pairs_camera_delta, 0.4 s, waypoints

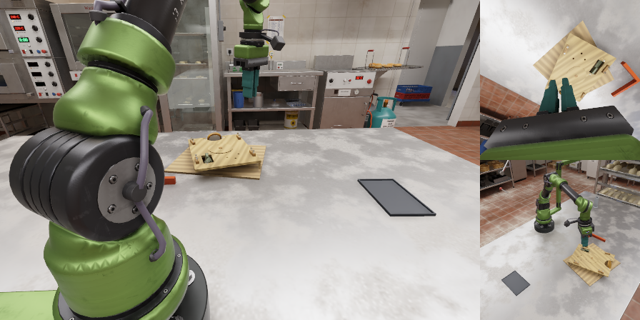R 28 -195 643, -3 86 51, -62 38 -68, 11. Camera 314, -1 -90 -43

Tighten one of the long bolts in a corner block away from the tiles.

position x=+6 y=+34 z=-4 rotation rx=-1.0 ry=-25.4 rz=-15.4
